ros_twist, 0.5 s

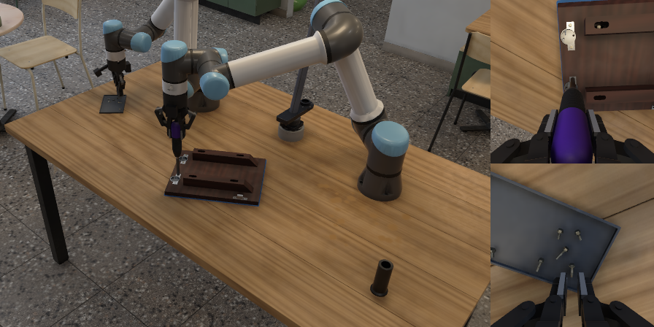R 271 -697 802, 0 0 -100, -39 -92 0, 11. L 493 -117 954, 1 0 -100, -50 87 -1, 31. Camera 1465 943 1866, -63 -50 -59, -64 77 4

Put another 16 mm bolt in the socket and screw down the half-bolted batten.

right_twist: {linear: {x: -0.002, y: -0.001, z: -0.007}, angular: {x: 0.00, y: 0.00, z: 0.00}}
right_gripper: {position: 0.009}
left_twist: {linear: {x: 0.000, y: 0.000, z: 0.000}, angular: {x: 0.00, y: 0.00, z: 0.00}}
left_gripper: {position: 0.021}
